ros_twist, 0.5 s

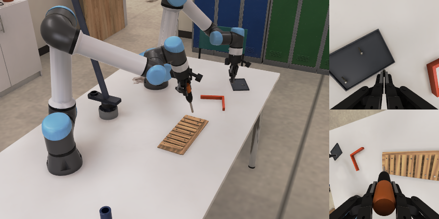R 419 65 220, 5 39 -92, -3 -92 -39, 32. L 489 581 55, 4 -20 -98, -1 -98 20, 2. Camera 1014 -1300 1013, -40 76 -52, 89 45 -2

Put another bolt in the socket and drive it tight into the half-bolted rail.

right_twist: {linear: {x: 0.024, y: 0.104, z: 0.001}, angular: {x: 0.26, y: 0.01, z: 0.04}}
right_gripper: {position: 0.015}
left_twist: {linear: {x: -0.032, y: -0.214, z: -0.007}, angular: {x: -0.37, y: -0.39, z: -0.97}}
left_gripper: {position: 0.000}
